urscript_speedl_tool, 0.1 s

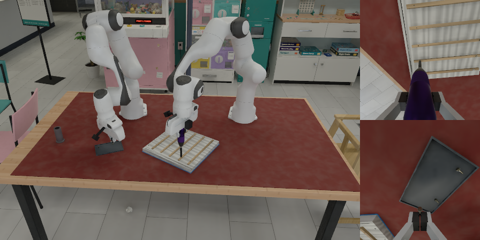R -363 909 1317, 9 99 4, -73 4 68, 2. L 7 789 1201, -3 100 4, 64 -1 77, 35. Camera 973, 0 51 86, 100 0 0

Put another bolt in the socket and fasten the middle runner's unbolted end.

speedl(in_tool([-0.039, -0.079, -0.008, 0.12, -0.42, 1.20]), a=5) # right
rq_move(255) # right
speedl(in_tool([-0.001, -0.001, 0.007, 0.00, 0.00, 0.00]), a=5) # left
rq_move(174) # left
